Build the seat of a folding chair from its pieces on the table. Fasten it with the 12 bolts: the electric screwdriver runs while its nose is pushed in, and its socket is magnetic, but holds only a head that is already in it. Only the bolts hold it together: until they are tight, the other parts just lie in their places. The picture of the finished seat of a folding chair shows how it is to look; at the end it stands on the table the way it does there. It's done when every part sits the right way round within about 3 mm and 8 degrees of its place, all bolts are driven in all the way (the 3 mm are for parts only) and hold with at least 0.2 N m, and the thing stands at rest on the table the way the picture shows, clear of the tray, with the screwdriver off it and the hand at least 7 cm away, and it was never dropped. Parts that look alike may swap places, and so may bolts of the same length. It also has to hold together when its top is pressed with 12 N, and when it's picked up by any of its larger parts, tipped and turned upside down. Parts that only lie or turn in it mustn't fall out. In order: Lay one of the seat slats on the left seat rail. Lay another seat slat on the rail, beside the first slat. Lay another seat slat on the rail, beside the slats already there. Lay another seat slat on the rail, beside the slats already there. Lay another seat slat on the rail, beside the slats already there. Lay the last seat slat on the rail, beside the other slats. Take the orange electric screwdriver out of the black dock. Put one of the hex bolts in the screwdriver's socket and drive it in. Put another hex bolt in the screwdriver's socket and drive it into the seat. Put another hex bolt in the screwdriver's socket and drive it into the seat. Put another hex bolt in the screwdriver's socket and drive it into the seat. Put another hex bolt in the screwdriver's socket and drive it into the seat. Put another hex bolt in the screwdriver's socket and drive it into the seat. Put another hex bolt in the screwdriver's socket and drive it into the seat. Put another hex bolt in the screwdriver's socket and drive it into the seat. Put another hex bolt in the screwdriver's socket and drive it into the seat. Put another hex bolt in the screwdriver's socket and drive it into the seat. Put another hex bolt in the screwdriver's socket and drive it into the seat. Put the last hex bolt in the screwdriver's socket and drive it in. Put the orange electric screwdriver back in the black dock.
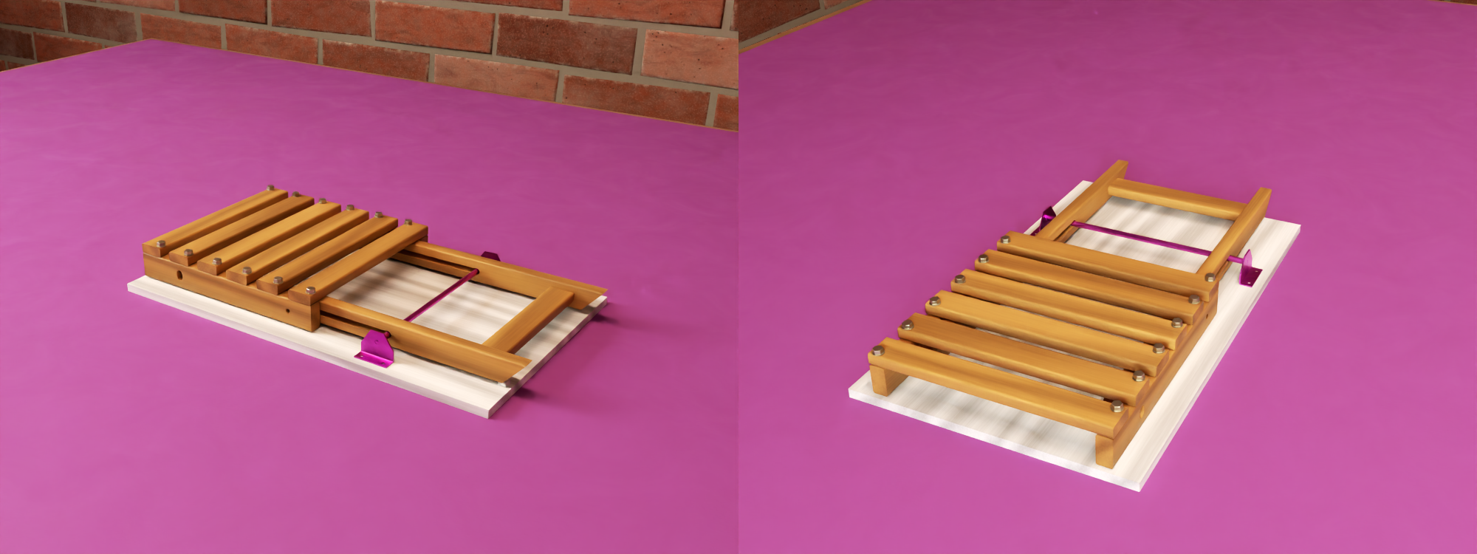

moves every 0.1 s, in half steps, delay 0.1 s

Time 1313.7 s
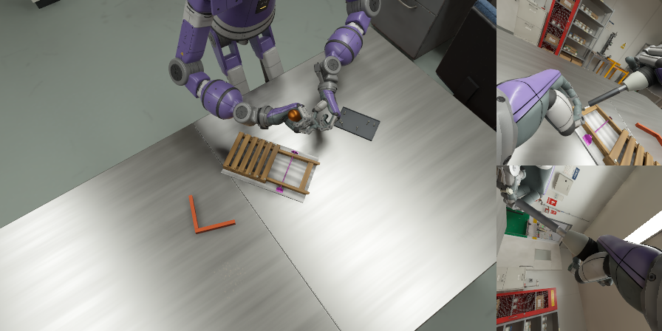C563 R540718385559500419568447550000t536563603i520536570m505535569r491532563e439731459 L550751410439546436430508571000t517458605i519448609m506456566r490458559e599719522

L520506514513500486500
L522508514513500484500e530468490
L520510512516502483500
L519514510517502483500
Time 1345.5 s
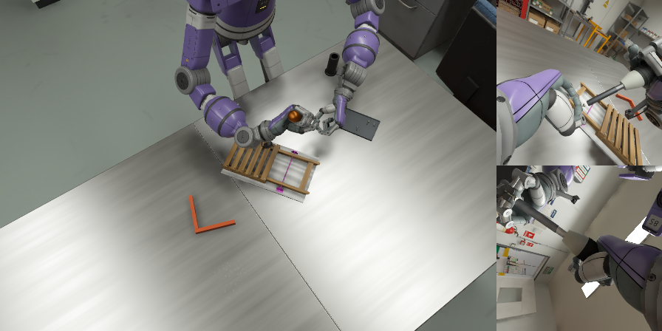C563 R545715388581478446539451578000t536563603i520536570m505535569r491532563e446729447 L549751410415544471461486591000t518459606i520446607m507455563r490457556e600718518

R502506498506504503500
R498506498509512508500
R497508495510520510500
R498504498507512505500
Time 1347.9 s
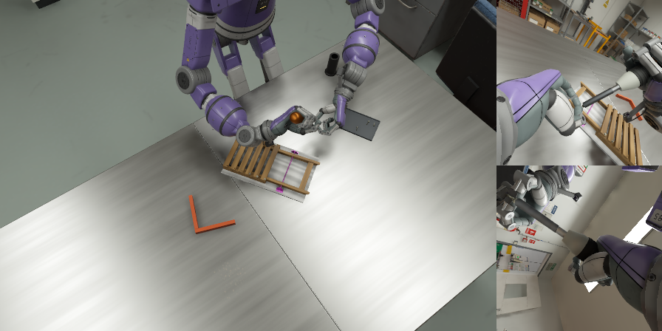C563 R545717388581480445540449576000t536563603i520536570m506535569r491532563e446729447 L549751410415544471461486591000t518459606i519447607m507455563r490457556e600717518

hold
Rm499510488
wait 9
Rm500509487
hold
hold
R500498500
R498496500
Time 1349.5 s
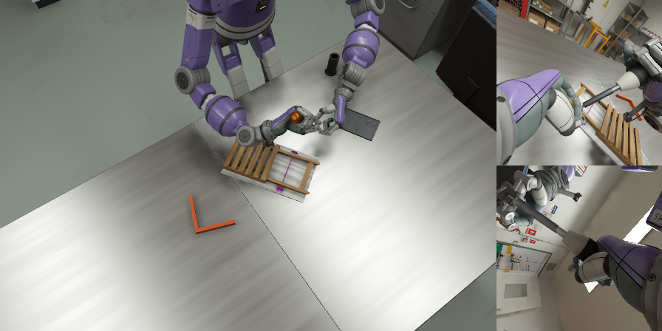C563 R545717388581480445540449576000t536563603i520536570m505535569r491532563e446729447 L549751410415544471461486591000t518459606i519447607m507455563r490457556e600717518

R498494498
R498492498
R497490495m501510488
R496492497
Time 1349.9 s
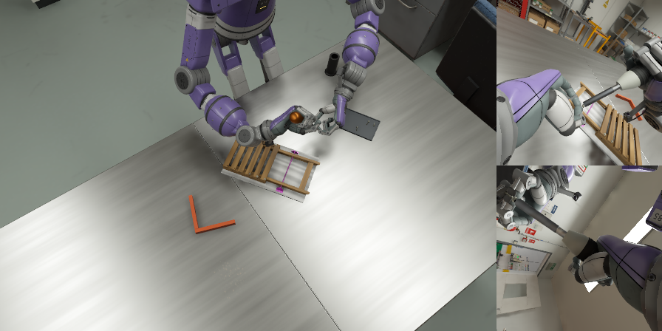C563 R545716388581480444540449576000t536563603i520536570m505535569r491532563e445728447 L549750410415544470461486591000t518459606i519447607m507455563r490457556e600718518

R496494497
hold
hold
hold
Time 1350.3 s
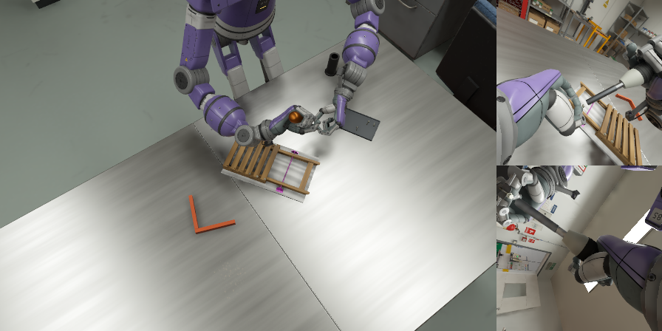C563 R545715387581480444540449576000t536563603i520536570m505535569r491532563e445728447 L549751410415544471461486591000t518459606i519447607m507455563r490457556e600718518

Rm500510488
hold
hold
hold
Rm499509487
hold
Lt500492495
hold
hold
hold
Ri501509486
hold
Rm500510488
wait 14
Rm501510488
R497508495507498495500
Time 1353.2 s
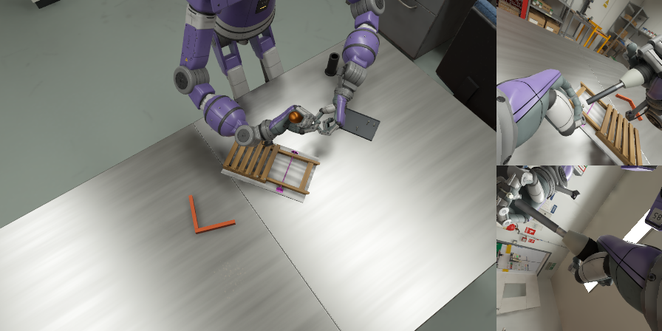C563 R545715387581480444540449576000t536563603i520536570m505536569r491532563e445728447 L549751410415544471461486591000t518459606i519447607m507455563r490457556e600718518

R490520488514494488500
R492522488512494488500
R499512496505498493500
R502508498508508501500
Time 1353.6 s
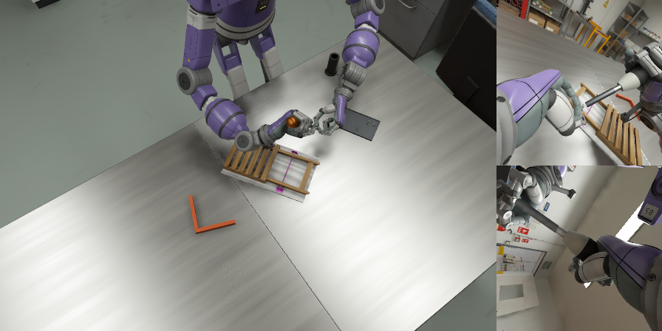C563 R543718386581478446534442574000t536563603i520537570m506536569r491532563e449729447 L549751410415544471461486591000t518459606i519447607m507455563r490457556e600718518

R498508498512516510500m500510487
R498506498510514510500
R498502500504504503500
R502496502495490495500
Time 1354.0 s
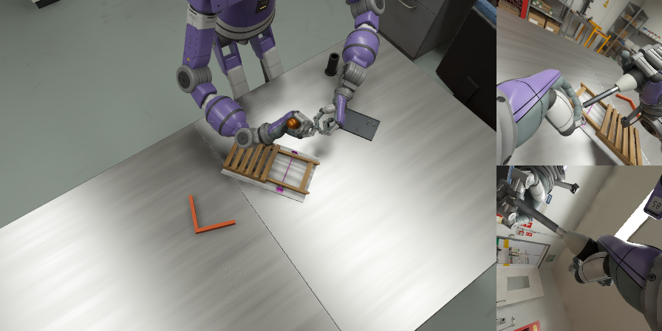C563 R543720385577484439541439568000t536563603i520537570m506536569r491532563e446730450 L549751410415544471461486591000t518459606i519447607m507455563r490457556e600718518

R505492507488480490500m499510488
R506490511484476487500
R506492511486480489500
R503496505494492497500
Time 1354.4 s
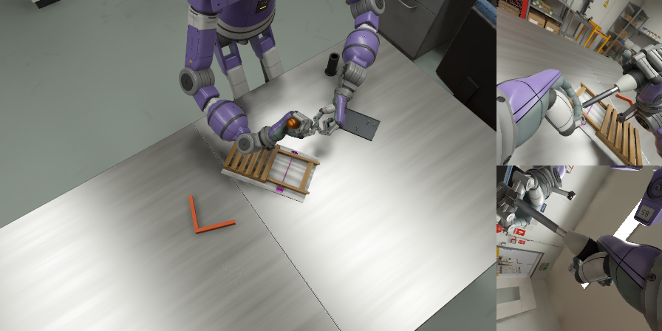C563 R544718387583473451527443578000t536563603i520536570m505536569r491532563e451729445 L549751410415544471461486591000t517459606i519447607m507455563r490457556e600718518

R502500498505506505500
R500506492514518511500 L500500502
R498510489520524514500
R496510491516522513500
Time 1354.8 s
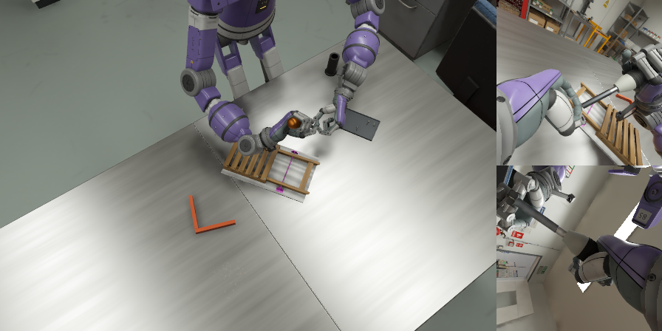C563 R544719386581478445534441574000t536563603i520536570m505536569r491532563e448730448 L549751410415544470461486591000t517459606i519446607m507455563r490457556e600717518

R494506497511514508500
R498500502500500500500
R503494505491486492500
R505494505489484492500m500509487
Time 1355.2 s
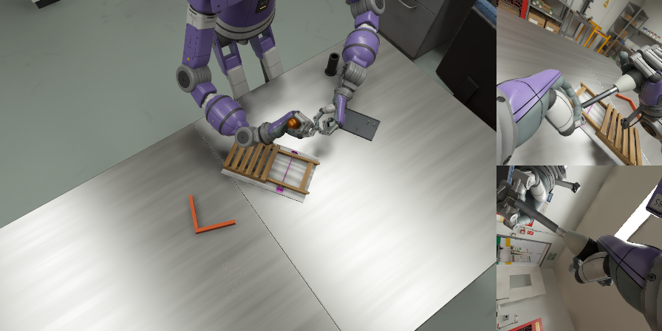C563 R543720386578483440540440569000t536563603i520536570m505536569r491532563e448730449 L549751410415544471461486591000t517459606i519446607m507455563r490457556e600718518

R504496503495492495500
hold
hold
hold
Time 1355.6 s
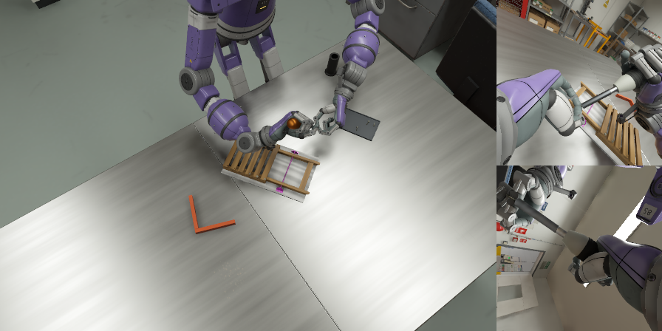C563 R544719386581478445534441574000t536563603i520536570m505535569r491532563e449730447 L549751410415544470461486591000t517459606i519446607m507455563r490457556e600718518

hold
Rm501510488
hold
hold
hold
Ri502509487
hold
hold
Rm500510487
hold
hold
hold
Rm499510488
Ri501509487
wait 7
Rm500509487
hold
hold
hold
hold
hold
Rm501510488
hold
hold
hold
hold
hold
hold
Rm500510487
hold
hold
hold
hold
Ri501509486m499510487
hold
hold
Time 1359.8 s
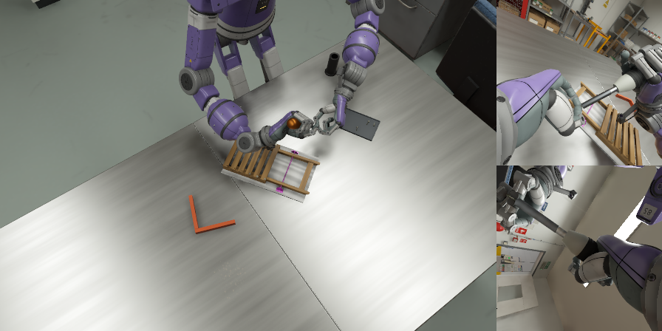C563 R544719386581478445534441574000t536563603i520536570m506535569r491532563e449730447 L549751410415544470461486591000t518459606i519447607m507455563r490457556e600717518

hold
hold
hold
hold
hold
Rm500510488
hold
hold
hold
hold
hold
hold
Rm501510487
hold
Lt502493495
hold
hold
Rr499512489
hold
hold
Ri502509487m500510488r499512490
hold
hold
hold
Rm499510488
hold
hold
hold
hold
hold
hold
hold
Rm500510488r499512491
Ri501509487
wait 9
Rm501509487
hold
Rr499512490
hold
hold
hold
Rm500510488 Lt501492496
hold
hold
Ri501509486
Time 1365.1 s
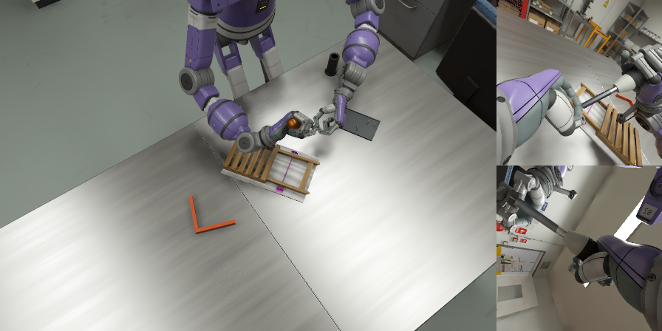C563 R544719386581478446534441574000t536563603i520536570m505535569r491532563e449730447 L549751410415544470461486591000t518459606i519446608m507455563r490457556e600717518

hold
Lt501494496i501506497
Rm499510487 Lt500497499i500502499
Lt500501500i500499500
hold
L502500500
R498496500 L507496503500500498500t500501500
R494492497 L515492507t500502500i500498500
R482488497499502506500 L517492509502502490500t500506500i499495500m500501502r500501502
R470486498498504512500 L515494509504506480500i499495500m500501506r500501505
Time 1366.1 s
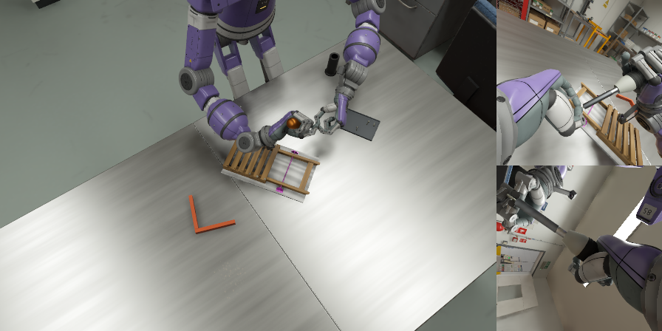C563 R543718386581478445534441573000t536563603i520536570m505535569r491532563e447729447 L551750411416545471461486591000t518461606i519444608m507455563r490457556e602716519

R449488502494506521500 L507500505509508465500r501502506
R432494505492508531500m500510488 L499508504511510453500m500500506r500502506
R419502511490510541500 L489516502512512445500m500500506r500501505
R411512518487510546500 L484522501514514437500
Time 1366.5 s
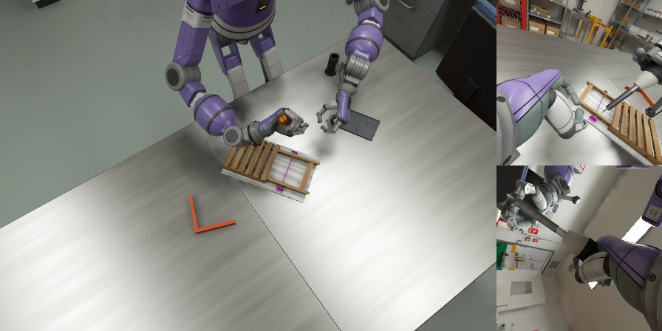C563 R532717386581489442547452574000t536563603i520536570m505536569r491532563e429722449 L552751412430568479463491593002t518466606i518440608m507456570r490460563e602715515

R417522521487510544500 L482524501514514436500
R430532517489508539500 L481526503515514434500r500500501
R449538513493506527500 L483526503514514436500
R466542508496504520500r498512490 L484524501512512439500e473492438
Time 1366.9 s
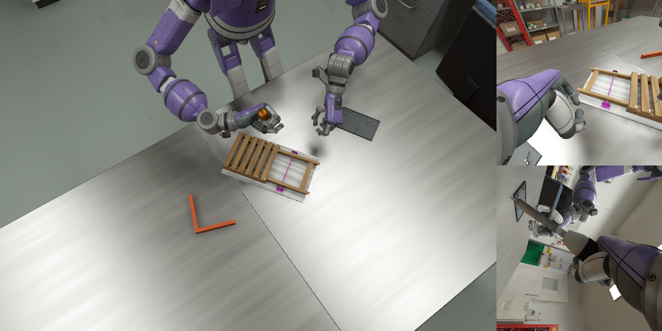C563 R514724390577508436564476573000t536563603i520536570m505536569r491532563e412709453 L550758413471595493471498596003t518466606i518440608m507456573r490460566e598714504

R483538503m501509487 L485520501509510451500
R494530499499502504500 L489516502509508463500
R500520500 L494512501506506477500
R502510500502500502500 L496506499502502488500
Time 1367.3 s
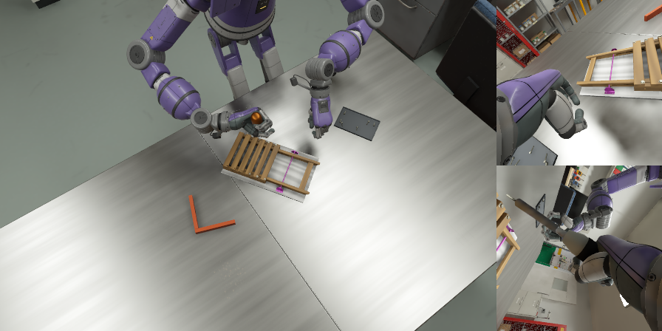C563 R512731391575510435566479573000t536563603i520536570m506535569r490532563e412710455 L549762414497600500476500597003t518466606i518440608m507456573r490460566e593713496

R502504500r499512490
R500502498
hold
R500500500m500510488
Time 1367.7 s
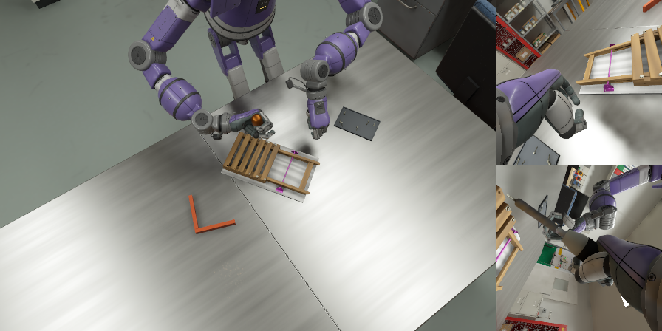C563 R512732390575511435566480573000t536563603i520536570m506535569r491532563e412710455 L549762414500600500477500597003t518466606i518440608m507456573r490460566e592714496

hold
Ri502509487
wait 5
Rm499510488
hold
hold
hold
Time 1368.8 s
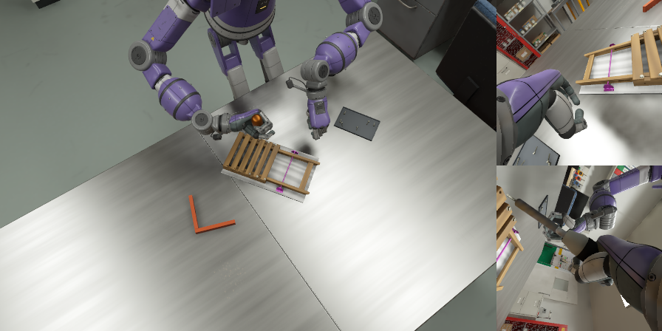C563 R512732390575511435566480573000t536563603i520537570m505536569r491532563e412710455 L549762414500600500477500597003t518466606i518440608m507456573r490460566e593714496

hold
Rr499512491
R500502502i501509486
R502506502500500502500
R502506502m500509487
R500504500
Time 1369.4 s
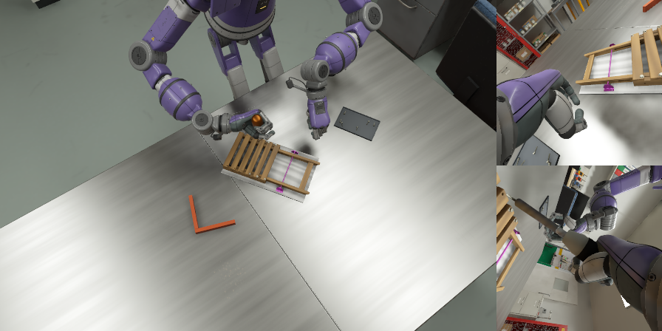C563 R513733391575511435566480573000t536563603i520537570m505536569r491532563e412710455 L549762414500600500477500597003t518466606i518440608m507456573r490460566e593714496

hold
R498502500
Rr499512490
R500500498500500502500
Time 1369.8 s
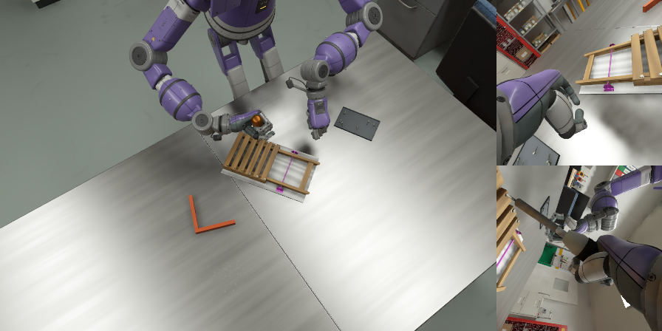C563 R512733391575511435566480573000t536563603i520537570m505535569r491532563e412710455 L549762414500600500477500597003t518466606i518440608m507456573r490460566e593714496

R505498507493500505500
R508494520484500507500m501510487
R511494529478500510500
R510492530478500510500
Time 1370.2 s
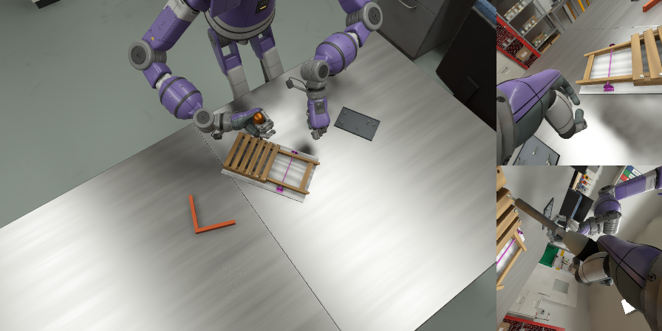C563 R514733394575508434566491574000t536563603i520537570m506535569r491532563e411710456 L549762414500600500477500597003t518466606i518440608m507456573r490460566e593714496

R511494529478500510500
R511496529480500508500
R508498520487500506500
R504500511
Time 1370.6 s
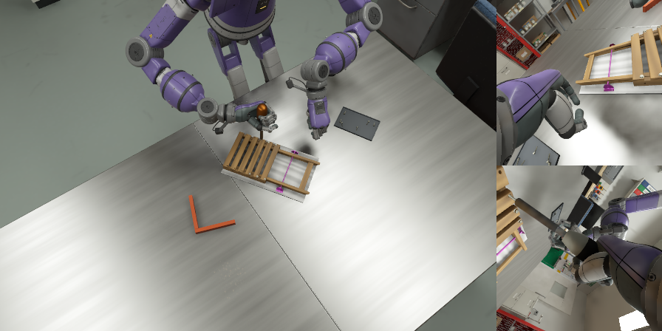C563 R516732399574503433567505574000t536563603i520537570m506535569r491532563e409709459 L549762414500600500477500597003t518466606i518440608m507456573r490460566e593714496

Rm500510487
R500502500
hold
Rm499510487
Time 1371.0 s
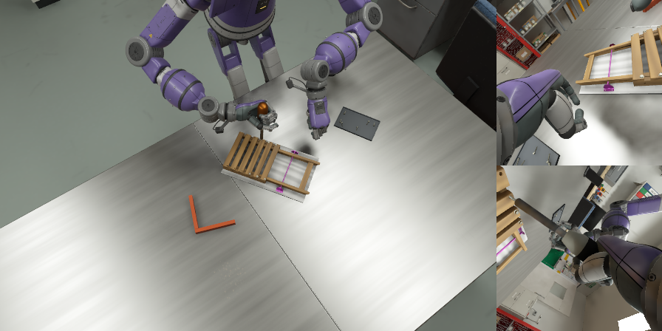C563 R516732399574502433567505574000t536563603i520536570m506535569r491532563e409709459 L549762414500600500477500597003t518466606i518440608m507456573r490460566e593714496

R500500500
R500502500
hold
hold
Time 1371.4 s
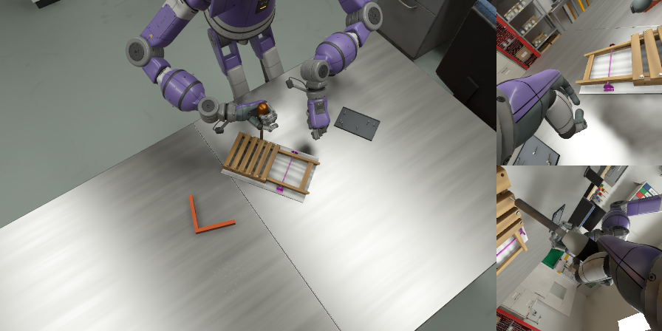C563 R516733399574503433567505574000t536563603i520536570m505535569r491532563e410709459 L549762414500600500477500597003t518466606i518440608m507456573r490460566e593714496

hold
hold
Re498492491
hold
Rm500510488
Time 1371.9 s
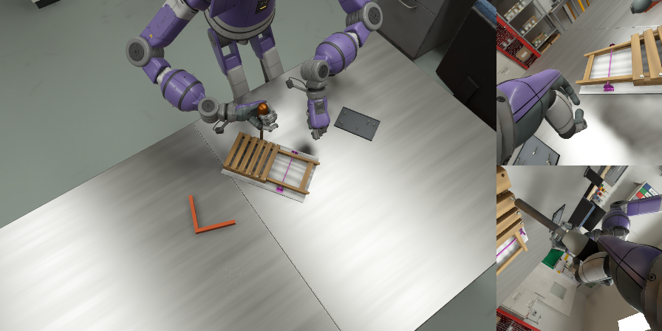C563 R516732399574503433567505575000t536563603i520536570m505535569r491532563e409708458 L549762414500600500477500597003t518466606i518440608m507456573r490460566e593713496

hold
hold
hold
hold
hold
hold
hold
Rm501509487
hold
hold
hold
hold
hold
Rm500510487
hold
hold
hold
hold
Rm499510488
hold
hold
hold
hold
hold
hold
hold
Rm500509487
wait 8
Rm501510488
R500500500
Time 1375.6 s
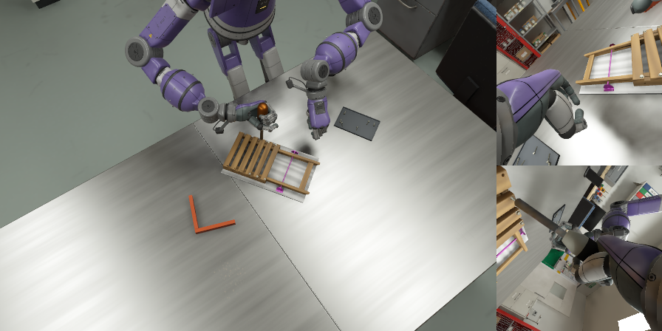C563 R516733399575503433566505575000t536563603i520536570m505535569r491532563e409708458 L549762414500600500477500597003t518466606i518440608m507456573r490460566e593714496

R500504500
R500508500500500498500
R500510500
R500510500
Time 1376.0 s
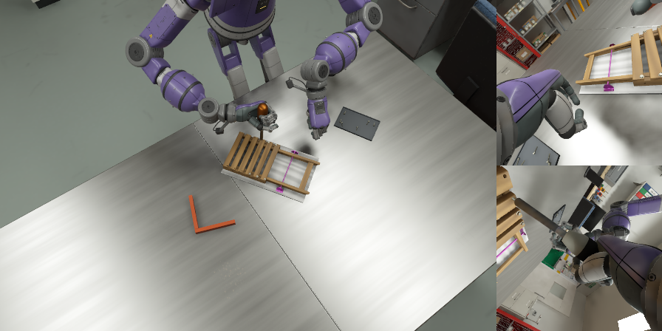C563 R516733399575502433566505575000t536563603i520536570m506536569r491532563e410709458 L549762414500600500477500597003t518466606i518440608m507456573r490460566e593713496

R500508500498500498500m500509487
hold
hold
R500508500
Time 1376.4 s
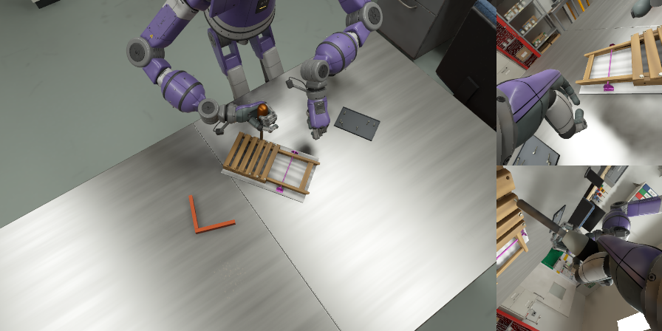C563 R516734399575502434566505575000t536563603i520536570m506535569r491532563e410709458 L549762414500600500477500597003t518466606i518440608m507456573r490460566e592714496

Rm500510487
R500506500
Rt498503498r499511489
R500506500
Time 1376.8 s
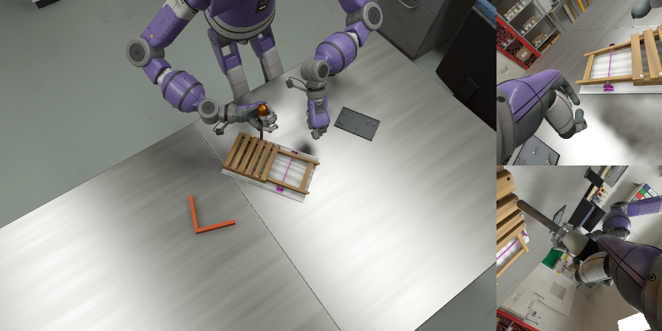C563 R516734399575502434566505575000t536563603i520536570m506535569r491532563e410709458 L549762414500600500477500597003t518466606i518440608m507456573r490460566e592714496

hold
Rt499502499
R500508500
Rm499510488
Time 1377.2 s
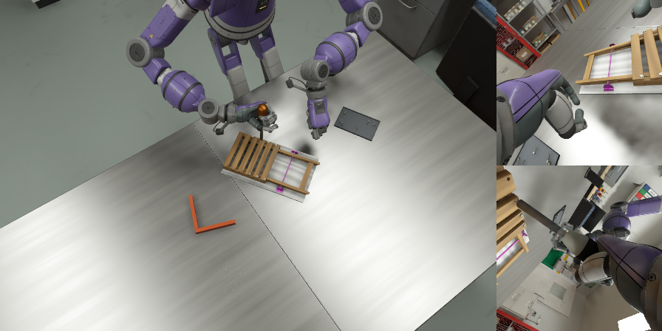C563 R516734399575502434566505575000t535563603i520536570m506535569r491532563e410709458 L549762414500600500477500597003t518466606i518440608m507456573r490460566e593714496

Rr499512490
hold
hold
hold
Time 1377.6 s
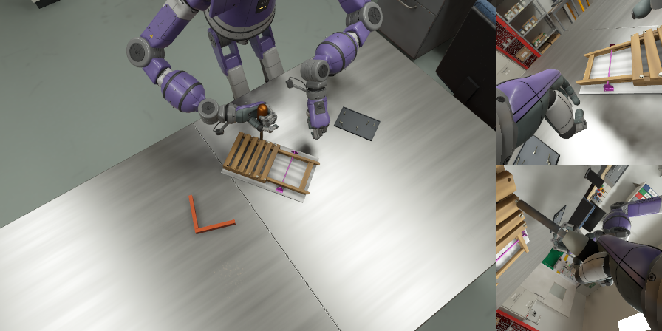C563 R516734399575502434566505575000t535563603i520536570m505535569r491532563e410709458 L549762414500600500477500597003t518466606i518440608m507456573r490460566e593714496

hold
Rm500510488
R500508500
hold
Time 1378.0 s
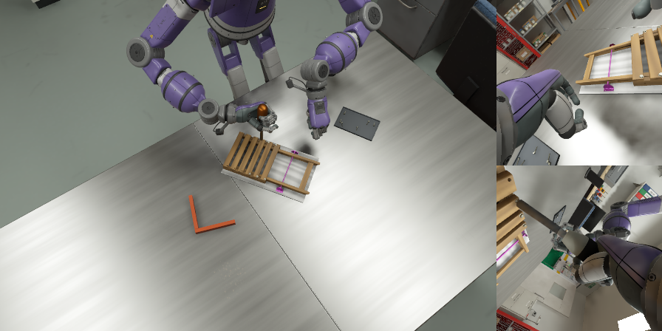C563 R516734399575502434566505575000t535563603i520536570m505536569r491532563e410709458 L549762414500600500477500597003t518466606i518440608m507456573r490460566e593714496

Ri502509487m501510487
hold
hold
hold
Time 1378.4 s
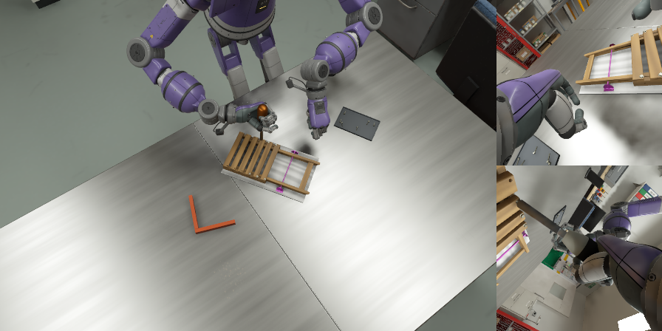C563 R516734399575502434566505575000t535563603i520536570m506535569r491532563e410709458 L549762414500600500477500597003t518466606i518440608m507456573r490460566e593714496

hold
hold
R502508500
hold
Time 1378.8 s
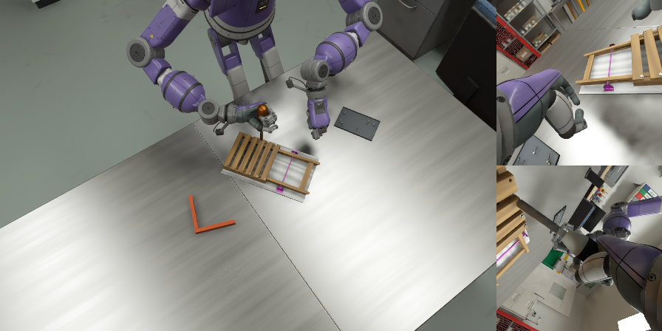C563 R516734399575502434566505575000t535563603i520536570m506535569r491532563e410710458 L549762414500600500477500597003t518466606i518440608m507456573r490460566e593714496

R500506500
R500506500498502498500
Ri501509487m500510487
hold
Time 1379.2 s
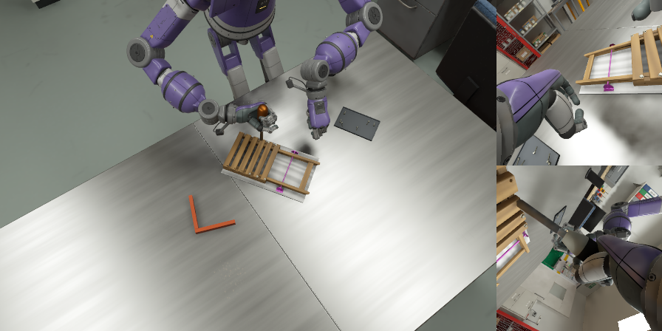C563 R516735399575502433566505575000t535563603i520536570m506535569r491532563e410709458 L549762414500600500477500597003t518466606i518440608m507456573r490460566e593714496

hold
R500508500
Rr499512490
R500506500
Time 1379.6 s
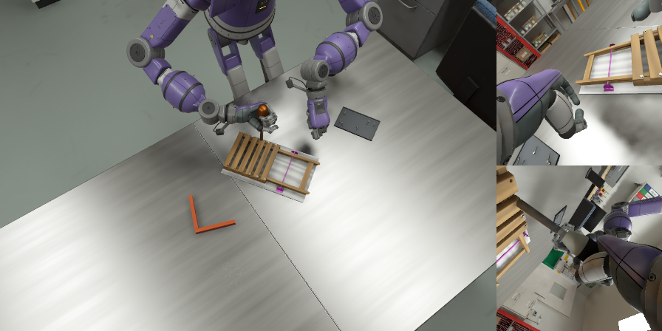C563 R516735399575502433566505575000t535563603i520536570m506535569r491532563e410710458 L549762414500600500477500597003t518466606i518440608m507456573r490460566e593714496

hold
R500506500
R500508500
Rm499510487
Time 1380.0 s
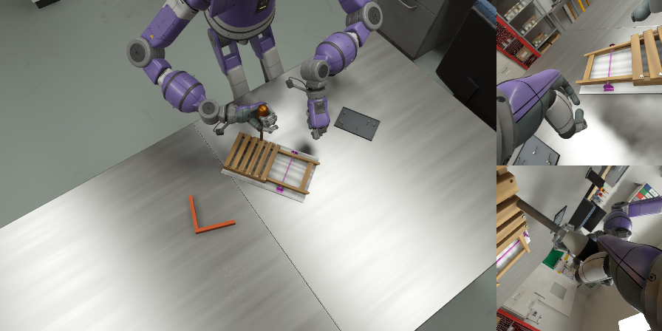C563 R516735399575502433566505575000t535563603i520536570m506535569r491532563e410710459 L549762414500600500477500597003t518466606i518440608m507456573r490460566e593714496

hold
hold
hold
Rt499503498
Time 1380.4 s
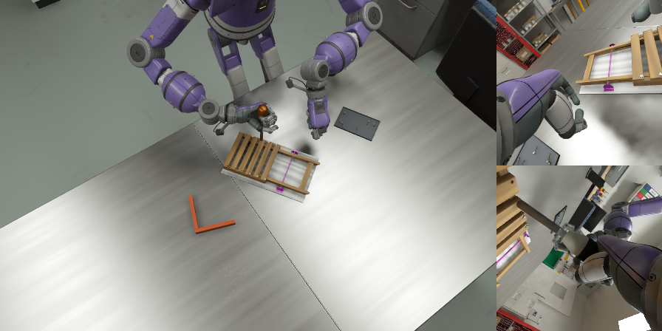C563 R516735399575502433566505575000t535563603i520536570m505535569r491532563e410710459 L549762414500600500477500597003t518466606i518440608m507456573r490460566e593714496

Rt499504498
Rm500510487
Rt499504498
Rm501509487
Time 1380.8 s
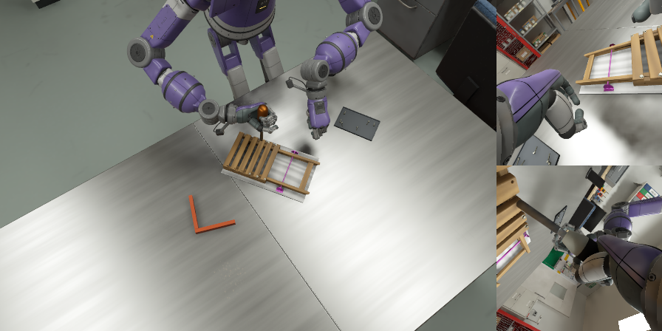C563 R516735399575502434566505575000t535564603i520537570m505536569r491532564e410710458 L549762414500600500477500597003t518466606i518440608m507456573r490460566e593714496

Rt499505497e503506505
hold
hold
Rt498505497
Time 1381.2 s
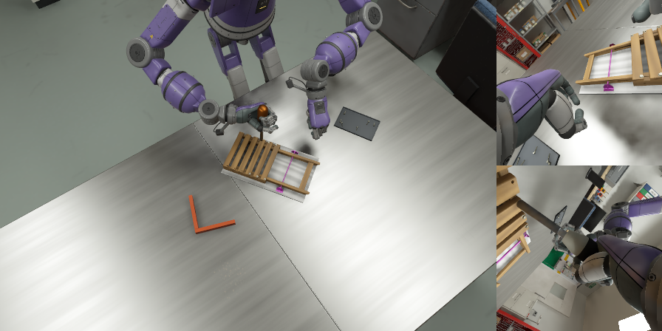C563 R516735399575502433566505575000t535564602i520537570m506536569r491532564e410709458 L549762414500600500477500597003t518466606i518440608m507456573r490460566e593714496

R500508500i502509486
Rt498506497
hold
Rt499503498
Rt500502499
Rt500501499
Rm500509487
hold
Rt498503498
Rt498504498
hold
Rt499503499
Rt499502499
hold
hold
hold
Ri501509486
hold
Rr499511489
Rt499503498
hold
Rt499504498
Rt499504497
Rt499505497
hold
hold
Rt498505497
hold
hold
Rt498506497i502509486
hold
hold
Rt499504498
Rt500502499
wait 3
Rt498503498
Rt498504497r500512490
R500506500500500498500 L506500503500498500500
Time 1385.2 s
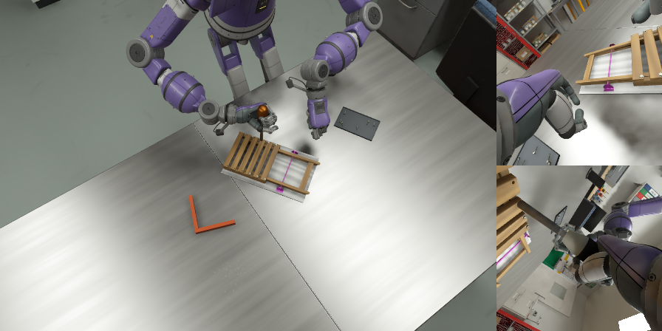C563 R516735399575503433566505575000t535563603i520536570m506535569r491532563e410709458 L549762414500600500477500597003t518466606i518440608m507456573r490460566e593714496

R502506498502500498500 L512500510500494500500
R503506493506500499500t499502499r499512490 L525496521500486500500
R504506489510502502500 L538492534498476500500
R507508483515502505500 L556490549496466499500e524504545
